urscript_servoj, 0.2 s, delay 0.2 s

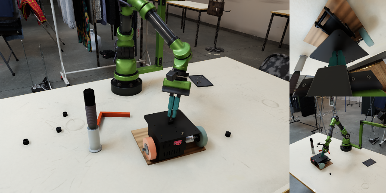R joints 26 27 40 108 -69 57 -106, 455 -20 115, 28 -31 -91, 69 72 -3, 6. Camera 999 -427 557, -77 42 -49, 47 88 2
servoj([0.4468, 0.4734, 0.6982, 1.8923, -1.1978, 0.9959, -1.8571])
rq_move(239)

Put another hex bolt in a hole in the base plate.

servoj([0.4485, 0.4752, 0.6959, 1.8930, -1.1991, 0.9919, -1.8564])
rq_move(255)
